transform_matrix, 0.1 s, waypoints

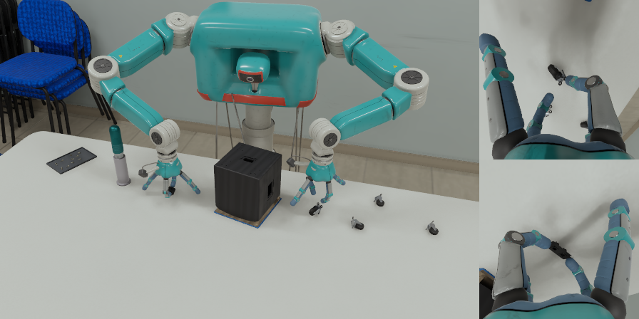R 432 -216 777, 1 0 -100, -100 -5 -1, 34, tips 0 -25 111, 88 0 115, 0 23 111, -88 0 115. L 441 250 828, 0 0 -100, -74 -67 0, 30, tips 0 22 123, 95 0 110, 0 -21 123, -95 0 110. Base. Camera 1586 237 1693, -82 -16 -55, -19 98 -1
right matrix: 0.053 -0.999 0.006 0.432 -0.999 -0.053 0.003 -0.216 -0.002 -0.006 -1.000 0.777; gripper: 0.034; thumb: 0.000 -0.025 0.111; index: 0.088 0.000 0.115; middle: 0.000 0.023 0.111; ring: -0.088 0.000 0.115
left matrix: 0.668 -0.744 -0.001 0.441 -0.744 -0.668 0.003 0.250 -0.003 -0.001 -1.000 0.828; gripper: 0.030; thumb: 0.000 0.022 0.123; index: 0.095 0.000 0.110; middle: 0.000 -0.021 0.123; ring: -0.095 0.000 0.110
base: 0.000 0.000 0.000

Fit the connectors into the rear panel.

right matrix: 0.045 -0.999 0.008 0.432 -0.999 -0.045 0.004 -0.216 -0.004 -0.008 -1.000 0.787; gripper: 0.019; thumb: 0.000 -0.019 0.108; index: 0.082 0.000 0.119; middle: 0.000 0.015 0.107; ring: -0.082 0.000 0.119
left gripper: 0.029; thumb: 0.000 0.021 0.123; index: 0.097 0.000 0.108; ring: -0.097 0.000 0.108
